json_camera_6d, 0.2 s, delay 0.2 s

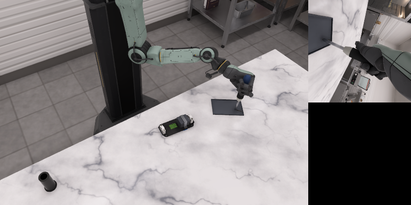R 400 -8 1119, 15 92 -35, 99 -11 12, 0, tips 80 114 95, 28 38 83, 6 37 70, -16 38 60. Camera 996, 0 -65 -76
{"arm": {"position": [0.400, -0.008, 1.119], "rotation": [-0.075, 0.366, 0.927, 0.986, -0.112, 0.124], "gripper": 0.000, "thumb": [0.080, 0.114, 0.095], "index": [0.028, 0.038, 0.083], "middle": [0.006, 0.037, 0.070], "ring": [-0.016, 0.038, 0.060]}}

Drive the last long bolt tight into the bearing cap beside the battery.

{"arm": {"position": [0.415, -0.002, 1.115], "rotation": [-0.144, 0.390, 0.909, 0.923, -0.277, 0.265], "gripper": 0.000, "thumb": [0.079, 0.114, 0.096], "index": [0.029, 0.038, 0.078], "middle": [0.006, 0.040, 0.069], "ring": [-0.016, 0.041, 0.058]}}
